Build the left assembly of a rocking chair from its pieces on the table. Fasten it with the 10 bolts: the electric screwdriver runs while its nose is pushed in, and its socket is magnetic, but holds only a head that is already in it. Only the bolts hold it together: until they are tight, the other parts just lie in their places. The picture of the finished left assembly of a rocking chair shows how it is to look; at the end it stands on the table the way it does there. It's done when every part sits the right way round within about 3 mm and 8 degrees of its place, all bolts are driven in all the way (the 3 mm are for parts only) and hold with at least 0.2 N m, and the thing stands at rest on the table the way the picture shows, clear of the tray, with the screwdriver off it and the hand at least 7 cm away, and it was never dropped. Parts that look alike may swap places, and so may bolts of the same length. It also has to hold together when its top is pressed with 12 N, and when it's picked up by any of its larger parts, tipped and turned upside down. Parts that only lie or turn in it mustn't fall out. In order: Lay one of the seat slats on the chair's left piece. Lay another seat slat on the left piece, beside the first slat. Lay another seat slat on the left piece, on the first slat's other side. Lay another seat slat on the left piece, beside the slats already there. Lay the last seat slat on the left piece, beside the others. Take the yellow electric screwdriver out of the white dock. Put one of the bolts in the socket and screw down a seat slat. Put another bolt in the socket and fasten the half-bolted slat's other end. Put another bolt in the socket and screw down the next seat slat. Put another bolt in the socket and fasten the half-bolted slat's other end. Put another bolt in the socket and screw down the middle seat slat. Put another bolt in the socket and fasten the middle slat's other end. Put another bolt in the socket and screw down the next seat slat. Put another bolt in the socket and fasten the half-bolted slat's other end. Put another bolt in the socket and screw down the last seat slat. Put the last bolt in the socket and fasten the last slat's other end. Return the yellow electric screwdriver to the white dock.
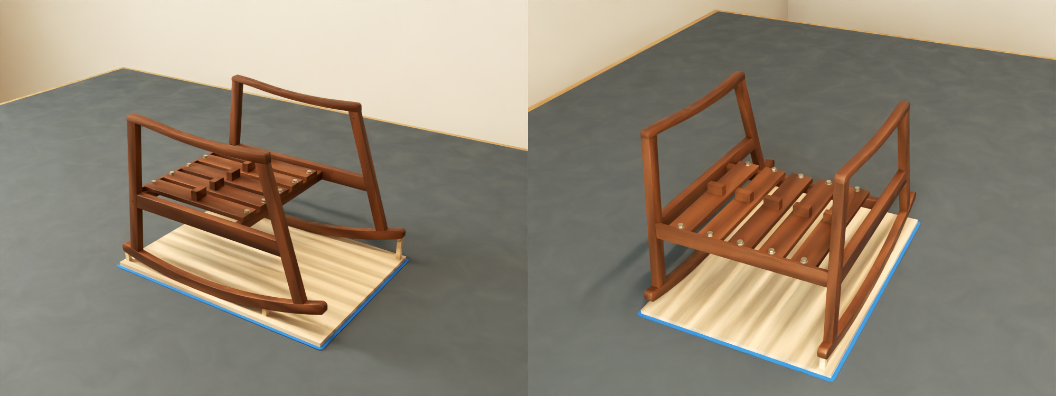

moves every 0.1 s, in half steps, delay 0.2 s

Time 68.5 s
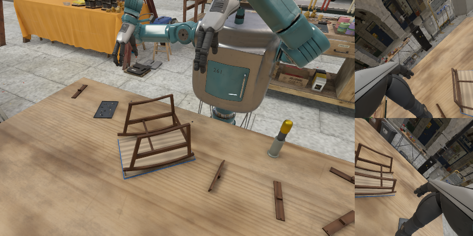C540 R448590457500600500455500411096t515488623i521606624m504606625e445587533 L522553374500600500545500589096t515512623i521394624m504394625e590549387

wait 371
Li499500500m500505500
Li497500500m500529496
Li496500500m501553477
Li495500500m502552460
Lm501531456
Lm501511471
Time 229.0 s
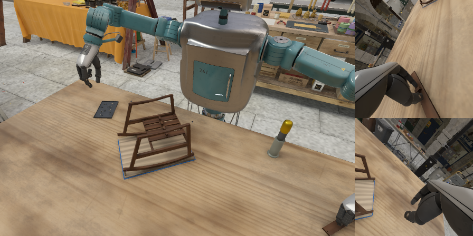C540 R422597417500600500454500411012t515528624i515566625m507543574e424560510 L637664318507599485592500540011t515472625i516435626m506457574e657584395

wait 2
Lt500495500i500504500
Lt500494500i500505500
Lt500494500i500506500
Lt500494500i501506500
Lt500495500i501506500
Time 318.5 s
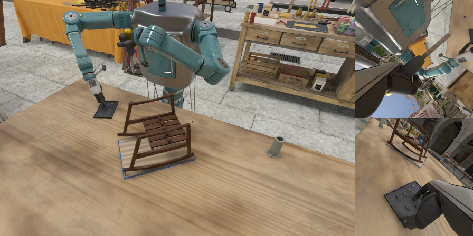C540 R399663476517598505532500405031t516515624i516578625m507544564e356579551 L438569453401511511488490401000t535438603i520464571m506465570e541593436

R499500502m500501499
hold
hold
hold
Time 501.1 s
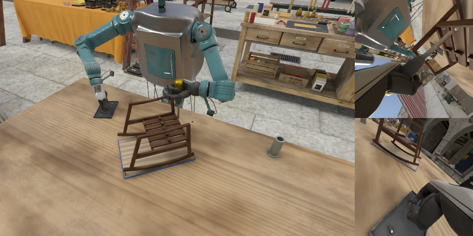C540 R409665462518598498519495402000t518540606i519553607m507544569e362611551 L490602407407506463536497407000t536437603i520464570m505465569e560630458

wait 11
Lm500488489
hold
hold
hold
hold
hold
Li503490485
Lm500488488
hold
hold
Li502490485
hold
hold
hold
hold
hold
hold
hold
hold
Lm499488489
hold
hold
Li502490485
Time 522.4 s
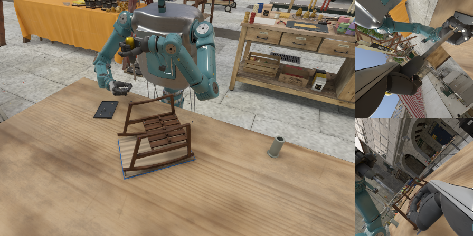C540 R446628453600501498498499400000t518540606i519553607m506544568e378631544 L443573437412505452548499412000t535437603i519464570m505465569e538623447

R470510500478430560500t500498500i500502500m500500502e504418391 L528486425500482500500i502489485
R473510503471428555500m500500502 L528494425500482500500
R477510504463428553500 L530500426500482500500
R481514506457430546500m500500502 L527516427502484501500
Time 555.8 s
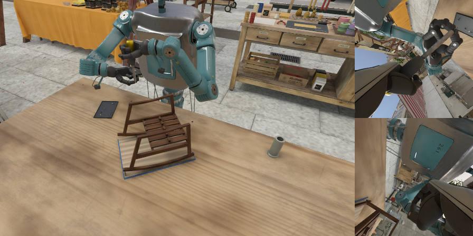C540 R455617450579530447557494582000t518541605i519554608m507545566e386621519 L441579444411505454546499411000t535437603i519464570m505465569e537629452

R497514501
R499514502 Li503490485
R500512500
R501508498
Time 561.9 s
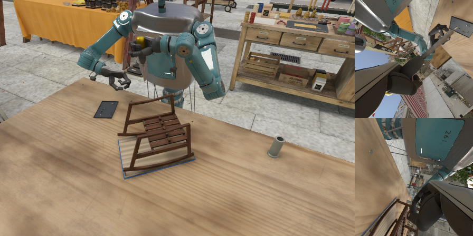C540 R435632456535564431591493541000t518537606i519557608m506544572e369618540 L458570429410504457543499410000t536437603i520464570m505465569e548621447

R460528504555572501500 L575506432500504500500
R460528504556572493500t500499500m500499501 L573522435501504498500i501489485
R455530507555572489500 L569536440
R449532506552572481500m500500501 L563554447
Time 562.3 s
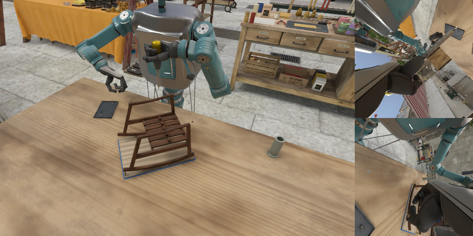C540 R425639459500588453599493487000t518536606i519558608m506544573e366613541 L474571415408504461539499408000t536437603i520464570m505465569e554619447

R442536506548572475500 L555566450
R434544510543568469500 L549574454
R429550512537562469500 L543578458
R433550513525548473500 L531574473i502490486
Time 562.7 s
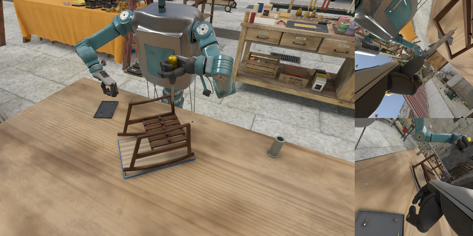C540 R414647462499599489577494437001t518535606i519558608m506544574e365613545 L487582404408504462538499408000t535437603i519464570m505465569e558621450

R445544509516534480500 L518564485
R468538505509518488500 L507548494
R485532501504508495500 L501534498
R496522500 L500520500
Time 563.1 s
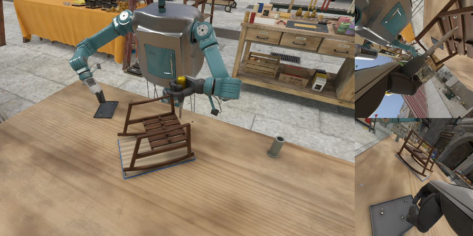C540 R402657464517599504552495415001t517535606i519558608m506544574e364615552 L493597398408504462538499408000t535437603i519464570m505465569e559625453

R500512500 L500510500i502490486
L498504499
hold
R500500500
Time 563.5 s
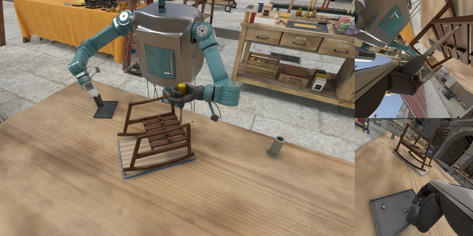C540 R401661464518598505550495414001t517535606i519558608m506544574e365617552 L493601398408504461539499408000t535437603i519464570m505465569e559626454

Li503490486
hold
hold
hold
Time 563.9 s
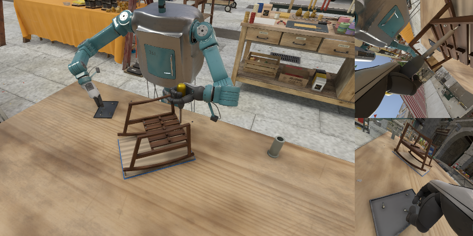C540 R401661464518598505551495414001t517535606i519558608m506544574e365617552 L492601398408504461539499408000t536437603i520464570m505465569e559626454

hold
hold
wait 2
Li502490485
hold
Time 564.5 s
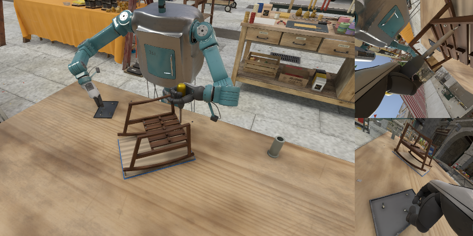C540 R401661464518598505551495414001t517535606i519558608m506544574e365617552 L492601398408504461539499408000t536437603i520464570m506465569e559626454

hold
hold
hold
hold
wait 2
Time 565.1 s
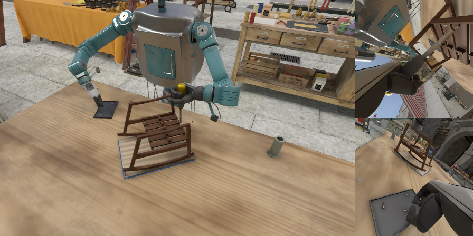C540 R401661464518598505551495414001t517535606i519558608m506544574e365617552 L492601398408504461539499408000t536437603i520464570m506465569e559626454

Li501490486
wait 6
Li502490485
L502502501
L503504499
L501504498
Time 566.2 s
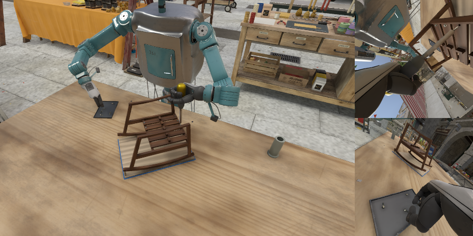C540 R401661464518598505551495414001t517535606i519558608m506544574e365617552 L492601398408504461539499408000t535437603i519464570m505465569e559627454

L498502499
L497502501
hold
L500502500
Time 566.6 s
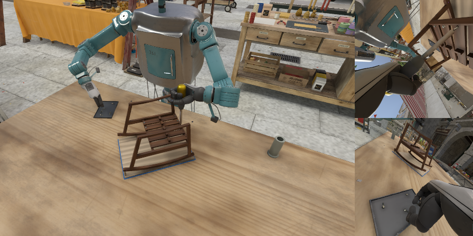C540 R401661464518598505551495414001t517535606i519558608m506544574e365617552 L493602398408504461539499408000t535437603i519464570m505465569e559627454

L500502500
L500504500
hold
L502506501i503490486
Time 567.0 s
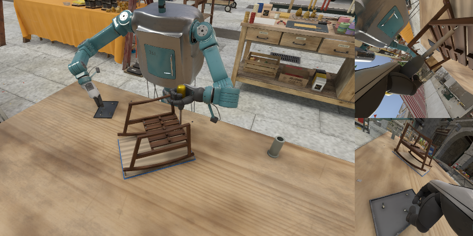C540 R401661464518598505551495414001t517535606i519558608m506544574e365617552 L492603398408504461539499408000t535437603i519464570m505465569e559627455

L500500500
L501500498
hold
hold
hold
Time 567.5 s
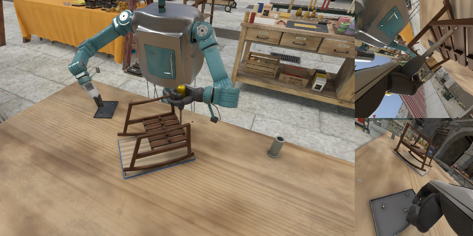C540 R401661464518598505551495414001t517535606i519558608m506544574e365617552 L493603398408505461539499408000t536437603i520464570m506465569e559627454

hold
hold
Li502490485
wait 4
L500496500
L499492502
hold
L500496500
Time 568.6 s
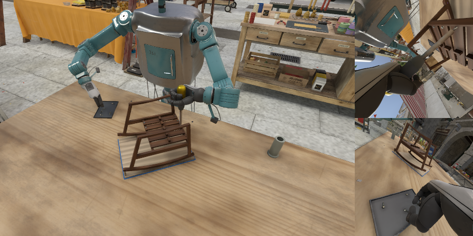C540 R401661464518598505551495414001t517535606i519558608m506544574e365617552 L493603398408504461539499408000t536437603i520464570m506465569e559627454

Li501490486
L500500500
hold
L499502502
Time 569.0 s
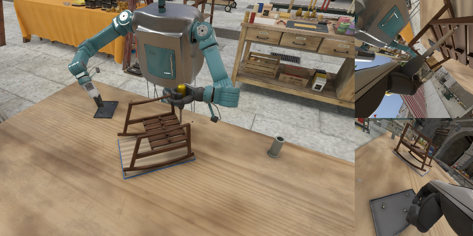C540 R401661464518598505551495414001t517535606i519558608m506544574e365617552 L493602398408504461539499408000t535437603i519464570m505465569e559627454

L500504500
hold
L502502501
L502502501
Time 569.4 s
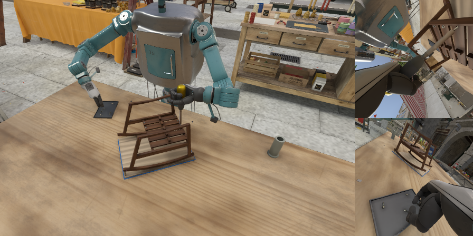C540 R401661464518598505551495414001t517535606i519558608m506544574e365617552 L493603398408504461539499408000t535437603i519464570m505465569e559627454

L500504500i502490485
L500506500
L500500500
hold
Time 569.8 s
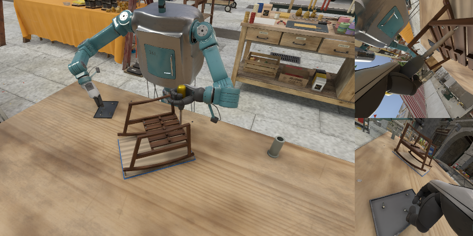C540 R401661464518598505551495414001t517535606i519558608m506544574e365616552 L493603398408504461539499408000t535437603i519464570m505465569e559627455

L501500498
hold
hold
Li503490486
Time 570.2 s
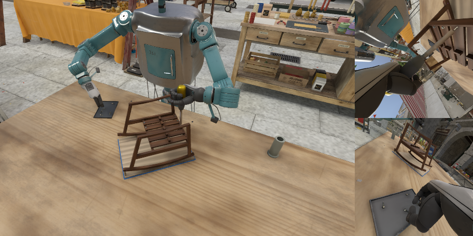C540 R401661464518598505551495414001t517535606i519558608m506544574e365617552 L493603398408505461539499408000t535437603i519464570m505465569e559627454

hold
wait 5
L500498500
L499496502
Li502490485
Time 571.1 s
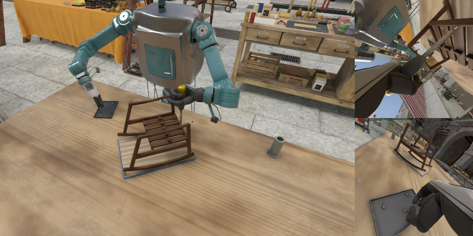C540 R401661464518598505551495414001t517535606i519558608m506544574e365617552 L493603398408505461539499408000t536437603i520464570m505465569e559627454

hold
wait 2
L500500500
L500502500
hold
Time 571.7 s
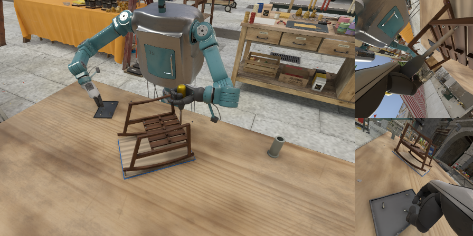C540 R401661464518598505551495414001t517535606i519558608m506544574e365617552 L493602398408504461539499408000t536437603i520464570m505465569e559627454

L500502500
L500504500
L500504500
L500504500i501490486
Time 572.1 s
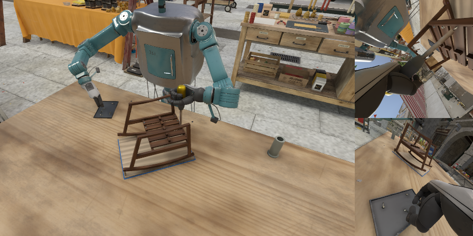C540 R401661464518598505551495414001t517535606i519558608m506544574e365617552 L493603398408504461539499408000t536437603i520464570m505465569e559627455

L497504501
hold
L499502502
L501502503
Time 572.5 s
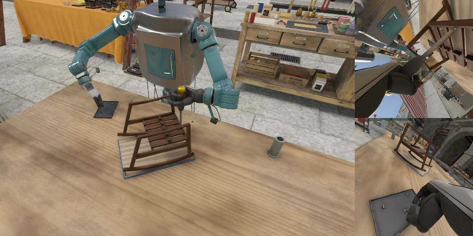C540 R401661464518598505551495414001t517535606i519558608m506544574e365617552 L492604398408504461539499408000t535437603i519464570m505465569e558628455

hold
L500502500
L500504500
Li502490485
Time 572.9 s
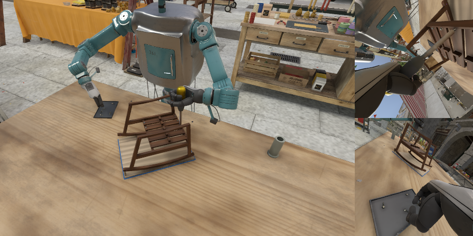C540 R401661464518598505551495414001t517535606i519558608m506544574e365617552 L492604398408505461539499408000t535437603i519464570m505465569e559628455

L500500500
hold
hold
hold
Li503490486
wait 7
L500498500
L499496502
Li502490486
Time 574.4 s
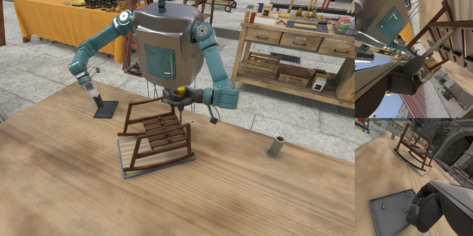C540 R401661464518598505551495414001t517535606i519558608m506544574e365617552 L492604398408505462539499408000t536437603i520464570m505465569e559628455

L499496502
L500498500
hold
L500502500
hold
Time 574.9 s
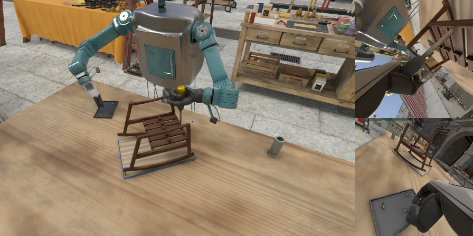C540 R401661464518598505551495414001t517535606i519558608m506544574e365617552 L492604398408504461539499408000t536437603i520464570m505465569e559628455

L500502500
L500502500
hold
hold
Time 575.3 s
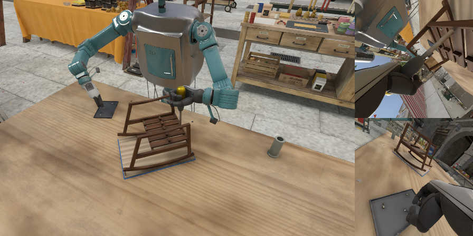C540 R401661464518598505551495414001t517535606i519558608m506544574e365617552 L492605398408504461539499408000t536437603i520464570m505465569e559628455

Li501490485
hold
hold
hold
hold
hold
hold
Li502490486
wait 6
L500504500
Li503490486
L500506500
L500508500
hold
hold
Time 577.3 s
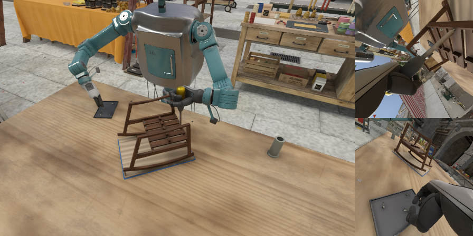C540 R401661464518598505551495414001t517535606i519558608m506544574e365617552 L492605398408505461539499408000t536437603i520464570m505465569e559628455

hold
L500506500
hold
hold
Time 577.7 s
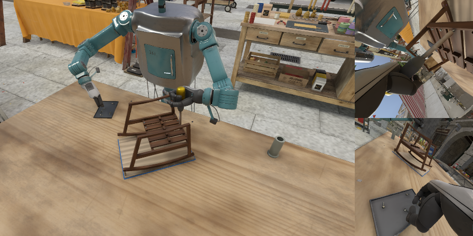C540 R401661464518598505551495414001t517535606i519558608m506544574e365617552 L492605399408505461539499408000t536437603i520464570m505465569e559628455

Li502490485
hold
hold
hold
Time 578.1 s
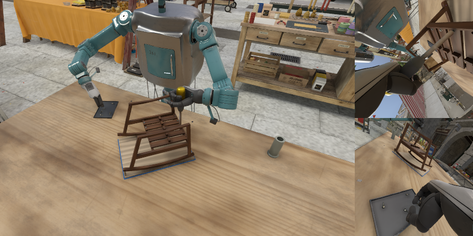C540 R401661464518598505551495414001t517535606i519558608m506544574e365617552 L492605399408505461539499408000t536437603i520464570m505465569e559628456

Le471514502
L500506500
R500506500
R500510500
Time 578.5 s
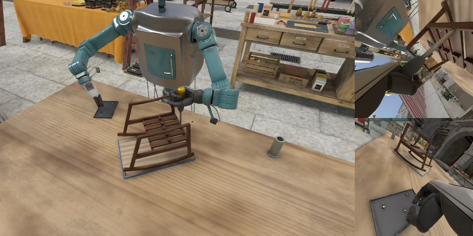C540 R401661464518598505551495414001t517535606i519558608m506544574e365617552 L492605399408505461539499408000t536437603i520464570m505465569e555630456

R500512500 L500508500
R499512497
R501512498500502500500
R500512500
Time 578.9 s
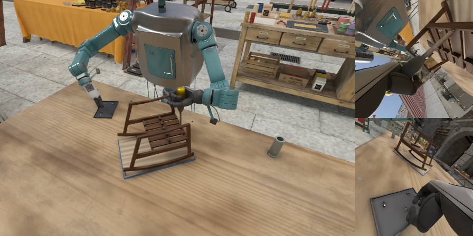C540 R401663464518598505551495414001t517535606i519558608m506544574e365617552 L492606398408505461539499408000t536437603i520464570m505465569e555630456

R499512502
R498510499 L500508500
R500510500
R500510500
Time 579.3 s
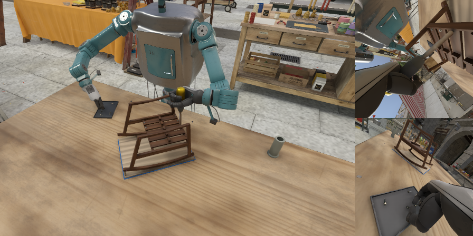C540 R401665465518598505550495413001t517535606i519558608m506544574e366618552 L492606398408505461539499408000t536437603i520464570m505465569e555630456

R500512500
R501512498
R503510499 L500508500
R503508499
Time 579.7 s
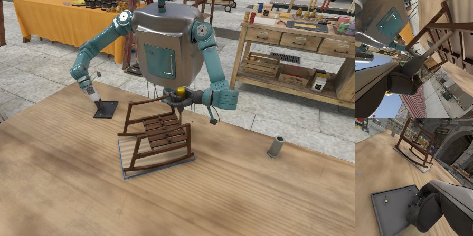C540 R401667465518598505550495413001t517535606i519558608m506544574e366619552 L492606398408505461539499408000t536437603i520464570m505465569e555630456

R501508498
R501508498
R500508500
R498508499 Lm501488489
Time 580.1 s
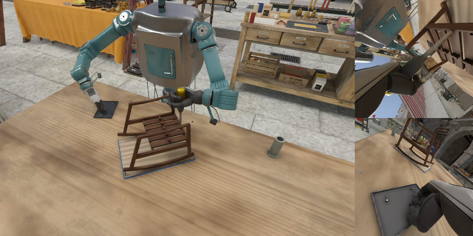C540 R401669464518598505550495413001t517535606i519558608m506544574e367620552 L492606398408505461539499408000t536437603i520464570m505465569e555630456

R500500500
hold
Rt500499501
hold
